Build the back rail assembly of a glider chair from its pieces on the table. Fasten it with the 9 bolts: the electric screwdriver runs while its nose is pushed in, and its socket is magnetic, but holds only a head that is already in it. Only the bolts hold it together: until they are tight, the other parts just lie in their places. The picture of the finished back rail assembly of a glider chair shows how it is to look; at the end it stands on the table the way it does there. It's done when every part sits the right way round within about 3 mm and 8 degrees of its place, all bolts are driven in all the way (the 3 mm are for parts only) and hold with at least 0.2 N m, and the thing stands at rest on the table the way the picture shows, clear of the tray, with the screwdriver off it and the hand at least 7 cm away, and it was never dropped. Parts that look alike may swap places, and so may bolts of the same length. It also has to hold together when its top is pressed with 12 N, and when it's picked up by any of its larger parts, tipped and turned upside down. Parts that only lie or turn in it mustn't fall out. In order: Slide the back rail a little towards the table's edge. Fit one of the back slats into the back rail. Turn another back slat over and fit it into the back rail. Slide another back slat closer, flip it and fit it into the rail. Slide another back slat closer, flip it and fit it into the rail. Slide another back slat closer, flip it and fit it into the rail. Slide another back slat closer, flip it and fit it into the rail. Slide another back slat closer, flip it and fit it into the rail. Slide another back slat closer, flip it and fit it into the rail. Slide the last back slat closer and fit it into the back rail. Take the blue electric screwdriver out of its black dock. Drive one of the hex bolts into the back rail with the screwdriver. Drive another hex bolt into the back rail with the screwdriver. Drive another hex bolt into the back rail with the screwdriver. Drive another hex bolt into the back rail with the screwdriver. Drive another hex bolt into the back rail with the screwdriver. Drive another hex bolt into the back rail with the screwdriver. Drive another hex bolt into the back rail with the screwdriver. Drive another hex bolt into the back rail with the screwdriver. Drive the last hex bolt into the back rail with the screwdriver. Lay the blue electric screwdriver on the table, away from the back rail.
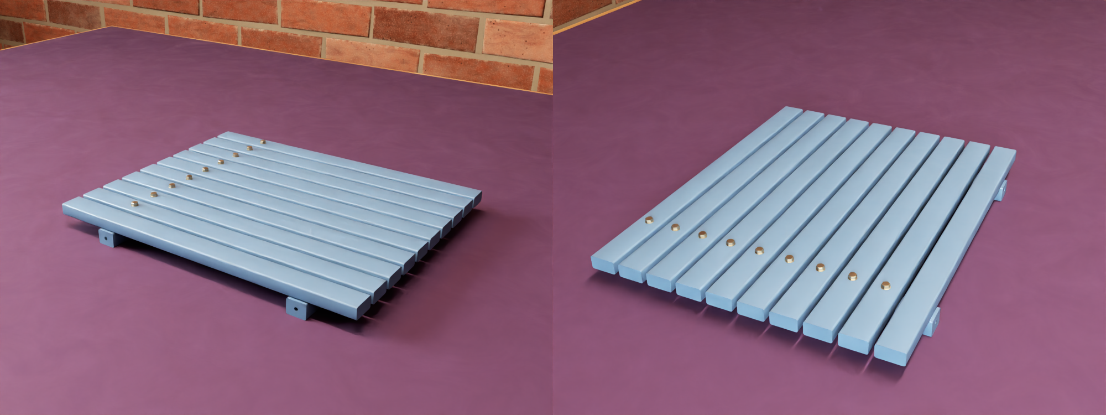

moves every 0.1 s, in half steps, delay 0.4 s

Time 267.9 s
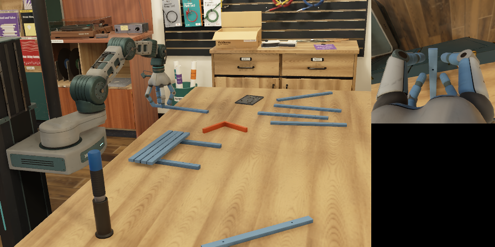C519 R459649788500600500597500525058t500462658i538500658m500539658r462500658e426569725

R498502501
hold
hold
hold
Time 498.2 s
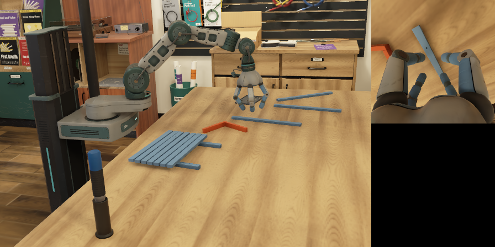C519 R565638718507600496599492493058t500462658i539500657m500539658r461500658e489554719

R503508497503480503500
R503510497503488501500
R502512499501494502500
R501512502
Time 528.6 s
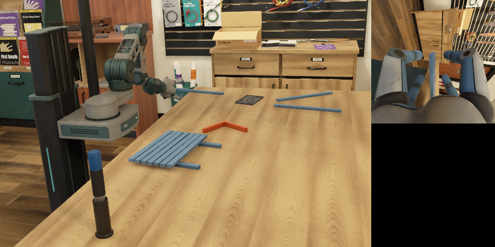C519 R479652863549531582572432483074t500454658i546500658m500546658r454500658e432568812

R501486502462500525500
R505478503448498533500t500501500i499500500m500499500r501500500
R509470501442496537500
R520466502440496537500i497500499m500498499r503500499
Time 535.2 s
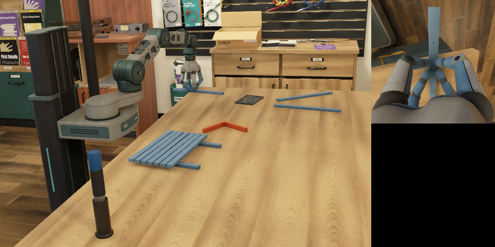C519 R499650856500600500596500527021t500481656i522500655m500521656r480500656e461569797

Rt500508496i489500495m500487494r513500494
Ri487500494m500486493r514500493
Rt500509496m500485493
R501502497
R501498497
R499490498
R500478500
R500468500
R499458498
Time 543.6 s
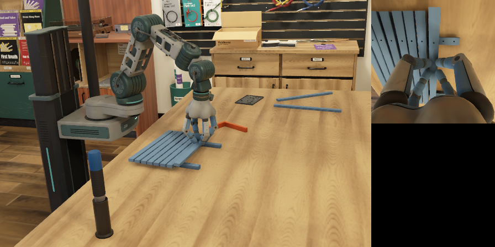C519 R504642636493600506534508406020t500481656i521500655m500521656r480500656e460543673

hold
hold
hold
R499500498
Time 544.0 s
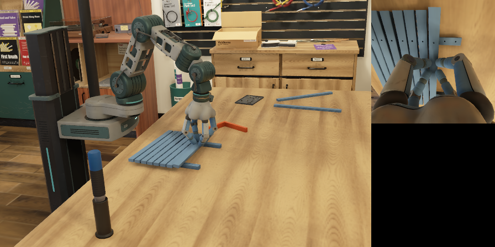C519 R503643636492599507534510407020t500481656i521500655m500521656r480500656e461543672

Rt500508496i488500494m500486493
R500500500t500506497i491500496m500489495r510500495
Rt500504498i493500497m500491496r508500496
R499502503i494500497m500493496r507500497
R498504501t500503499i495500498m500494497r506500498
Ri496500498r505500498
Rt500502499m500495498
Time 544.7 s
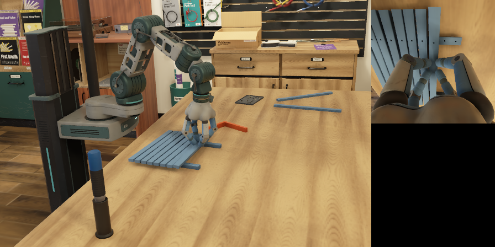C519 R503644636492599507534509407021t500481656i521500655m500521656r480500656e461543672

Ri497500499r504500498
hold
Rm500496498
hold
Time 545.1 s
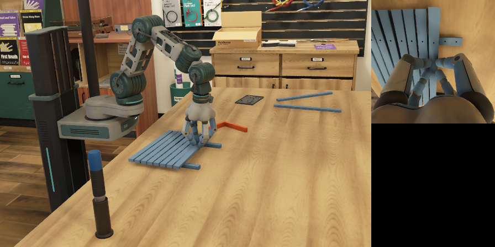C519 R503644636492599507534509407021t500481656i521500655m500521656r480500656e461543672

Ri498500499
hold
Rr503500498
Rt500501500m500497499r502500499
Rt500500501i501500500m500498499r501500499
Rt500499500m500499500r499500500
Rt500499500i502500500m500501500
Ri502500501r499500501
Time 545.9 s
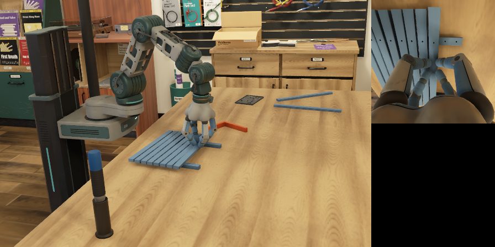C519 R503644636492599507534509407021t500481656i522500656m500521656r480500656e461543672

Rt500497501i503500501m500503501r497500501
Rt500493501i505500501m500506501r493500501
Rt500491501i506500501m500508501r492500501
Rr493500501
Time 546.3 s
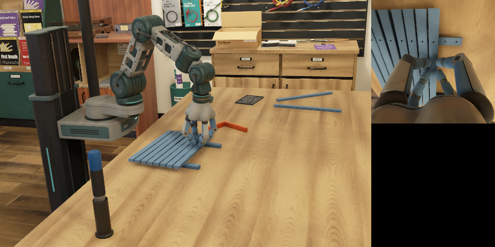C519 R503644636492599507534509407021t500480656i522500656m500521656r480500656e461543672

hold
Rt500497500i503500500m500503500r496500500
hold
R500498500t500497500i503500500m500503500r497500500
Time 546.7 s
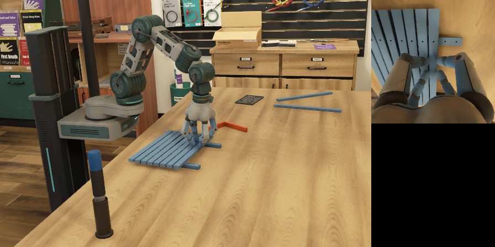C519 R503644636492599507534509407033t500474657i527500657m500526657r474500657e461543672

R500496500
R502492499t500498500i502500500m500503500r498500500
R500488500
R500482500t500498500i502500500r498500500
R498478501499500498500
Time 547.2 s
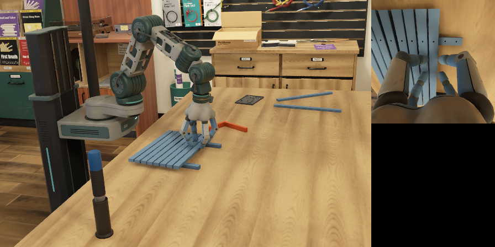C519 R503644636492599507534509407044t500468657i532500657m500531657r468500657e461543672

R497474503497500497500t500497500i503500500m500502500r497500500
R495466504496500495500t500498500
R495460506494500494500t500497500i503500500m500504500r497500500
R495458506494500494500
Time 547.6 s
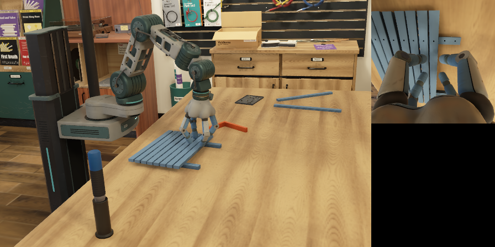C519 R503641636492599507534509407048t500466657i533500657m500534657r466500657e460543673

R497458505494500494500t500498500i503500500r498500500
R497464503494500495500r498500500
R497474503497500497500
R499486503
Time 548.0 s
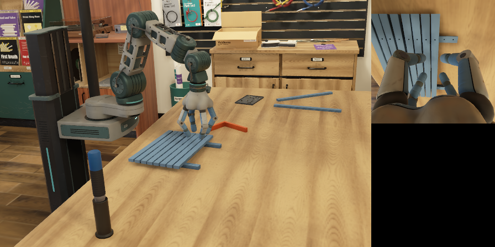C519 R502634636497600503535504406054t500463657i536500657m500536657r464500657e456540677

hold
R500500500
hold
hold
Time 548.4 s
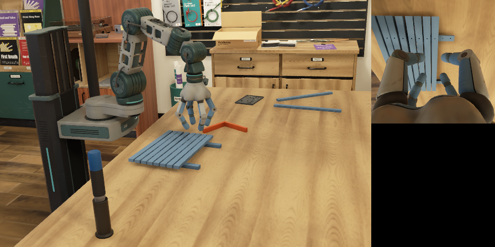C519 R502627637500600500535500406057t500462657i539500657m500538657r462500657e451537681

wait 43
R501500502
R505500511499504498500
R513500523499508496500
R522500537498512494500
R528500548497514490500t500499500m500501500
R534500563496520489500
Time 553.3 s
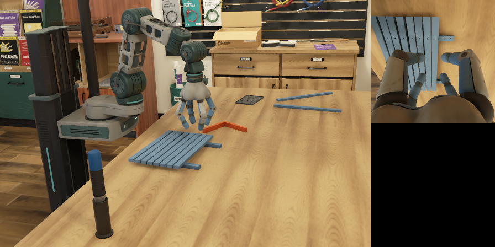C519 R502627637500600500534500406057t500462657i539500657m500538657r461500657e451537682

R540502575496524487500
R547502584498526486500
R548502588499526484500r499500500
R550502587499526484500
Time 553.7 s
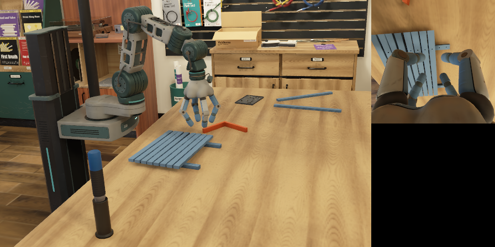C519 R507627646505600498525497403058t500461657i539500657m500538657r461500657e450536687

R551502589499526484500
R551502589500526481500
R549502589500526481500t500499500i501500500m500501500
R549502589503526482500
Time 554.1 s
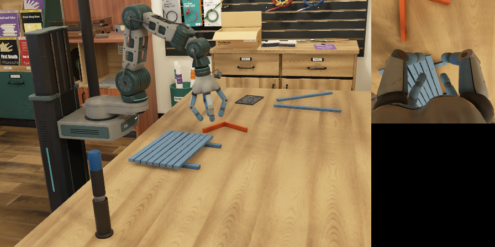C519 R517628663515599494506493400059t500461657i539500657m500539657r461500657e449534697

R551504589503526482500
R550504587503526482500
R550502587502526480500
R552502586504526480500
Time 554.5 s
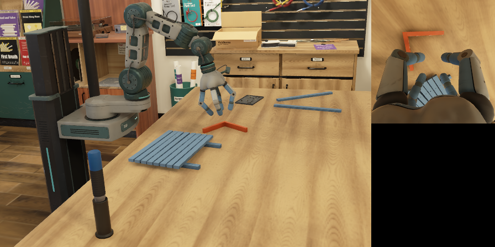C519 R528628682526596490485494401060t500461658i539500657m500539657r460500657e450534708

R552502586504524480500i501500500m500501500r499500500
R551502589506524479500
R551502591506524479500
R551504589507524481500
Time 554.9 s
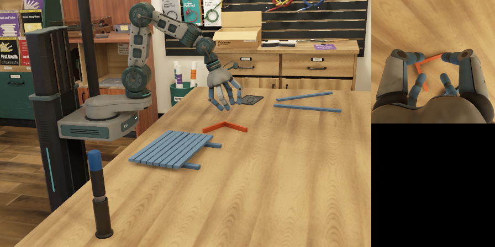C519 R539629700536592486466499406061t500460658i540500657m500540657r460500657e452534718

R551502589508522479500t500499500
R551502589508522479500
R549504589508522479500
R551506591508522479500
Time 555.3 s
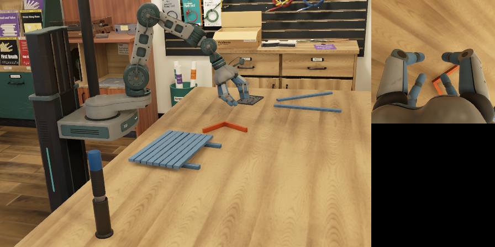C519 R551629719546587483450509414061t500460658i540500657m500540657r460500658e458535728

R551504589510522478500r499500500
R551502589512522477500
R551502589512520477500
R551504589512520477500
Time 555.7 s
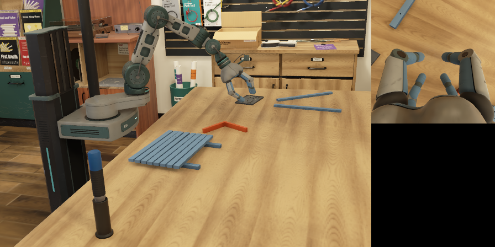C519 R562630738555581479438523424062t500459658i541500657m500541657r460500658e465539740

R552506584510518478500
R556508566508516479500
R563512547506512479500
R565516521505508482500
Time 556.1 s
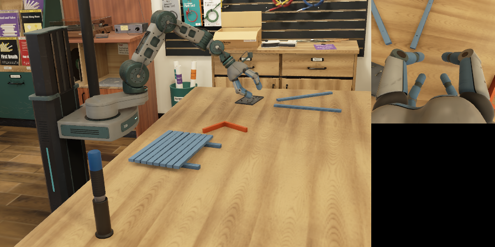C519 R573630756563574477432539437062t500459658i541500657m500541657r459500658e472546754

R566520502502504485500
R565520486498500488500
R561520481496500489500
R554516477497500490500
